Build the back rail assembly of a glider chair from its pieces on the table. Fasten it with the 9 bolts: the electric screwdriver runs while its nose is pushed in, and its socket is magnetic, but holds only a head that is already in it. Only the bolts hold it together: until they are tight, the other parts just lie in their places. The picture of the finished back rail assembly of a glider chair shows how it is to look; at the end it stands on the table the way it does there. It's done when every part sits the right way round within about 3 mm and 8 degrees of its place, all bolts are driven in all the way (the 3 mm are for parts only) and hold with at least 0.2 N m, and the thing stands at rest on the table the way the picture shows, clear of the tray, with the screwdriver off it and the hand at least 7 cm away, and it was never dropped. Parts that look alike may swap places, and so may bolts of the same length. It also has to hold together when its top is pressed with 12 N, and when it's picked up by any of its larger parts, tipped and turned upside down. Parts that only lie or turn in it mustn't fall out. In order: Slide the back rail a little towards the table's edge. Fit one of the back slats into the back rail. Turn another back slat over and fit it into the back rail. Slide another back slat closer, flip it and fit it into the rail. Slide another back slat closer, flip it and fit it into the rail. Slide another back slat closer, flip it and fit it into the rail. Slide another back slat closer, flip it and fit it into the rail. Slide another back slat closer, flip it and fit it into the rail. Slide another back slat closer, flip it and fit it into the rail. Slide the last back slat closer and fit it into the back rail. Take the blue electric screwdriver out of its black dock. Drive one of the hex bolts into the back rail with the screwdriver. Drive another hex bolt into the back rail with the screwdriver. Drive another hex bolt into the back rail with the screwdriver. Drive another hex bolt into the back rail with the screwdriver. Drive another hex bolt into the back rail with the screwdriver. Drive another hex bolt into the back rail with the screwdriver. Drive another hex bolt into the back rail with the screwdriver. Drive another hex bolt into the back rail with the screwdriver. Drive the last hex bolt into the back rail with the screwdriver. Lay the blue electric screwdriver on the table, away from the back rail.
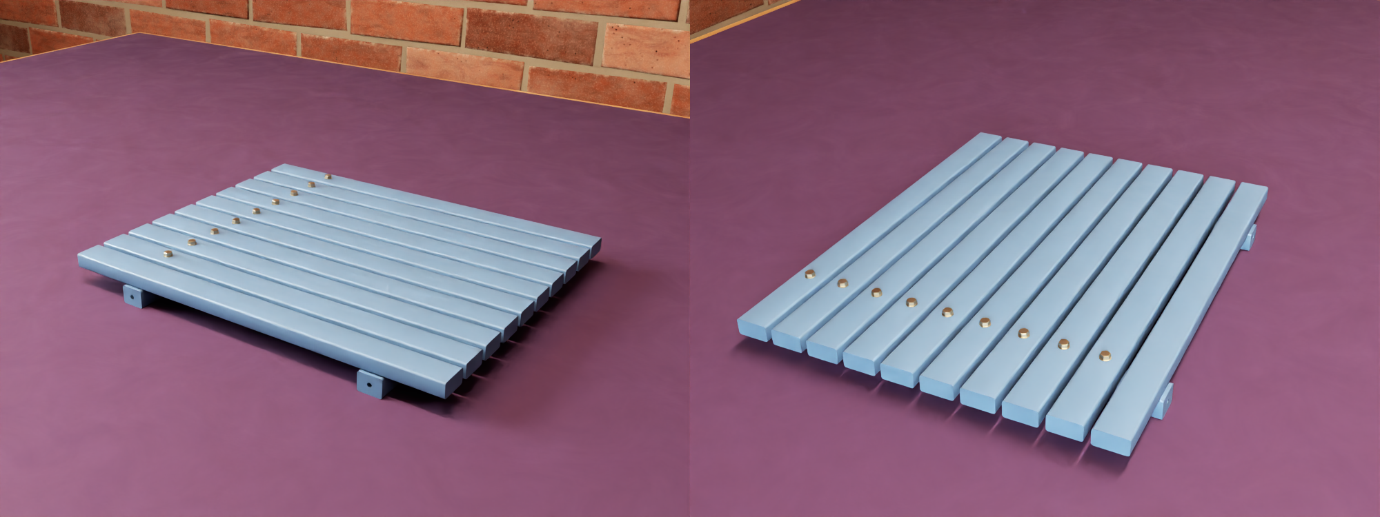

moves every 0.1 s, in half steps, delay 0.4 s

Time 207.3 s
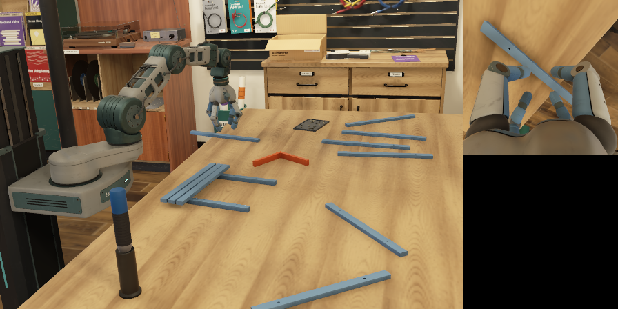C519 R485641771502600504412500548060t500461657i539500657m500539658r460500657e442566709

R514500491498460500500
R511500496498468500500
R509500496498476502500
R505500497498482502500
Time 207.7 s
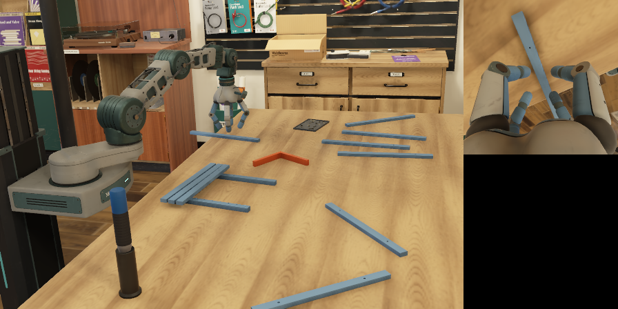C519 R490641768500600502400500504059t500461657i539500657m500538657r461500657e445570709

R503500496500486500500
R502500498500490500500
R502500498500494500500
hold
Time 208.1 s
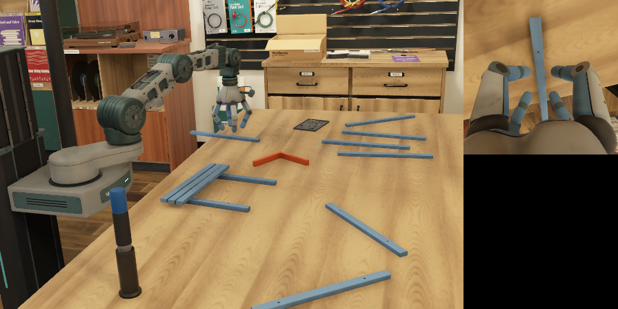C519 R492641767499600500402499482058t500461657i539500657m500538657r461500657e447573710

hold
hold
hold
hold
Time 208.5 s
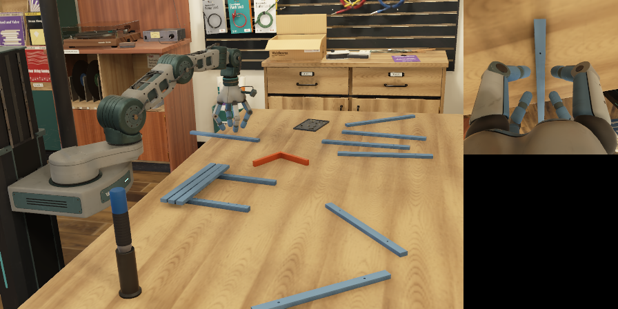C519 R492641766499600500403499475058t500461657i539500657m500538657r461500657e447574710

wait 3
R500502500
R500510500500498500500
R500520500
R500528500
R500530500
R500526500
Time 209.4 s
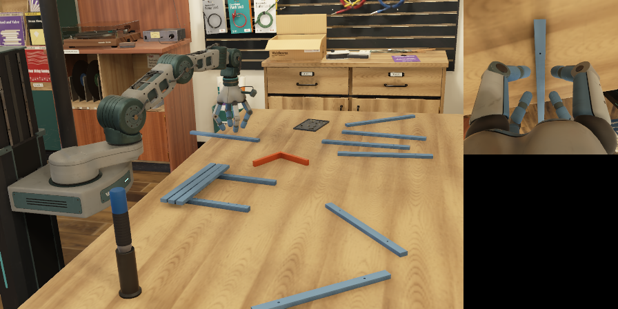C519 R492642766499600500403499475058t500461657i539500657m500538657r461500657e447574710

R500520500
R500514500
R500510500
R502508500
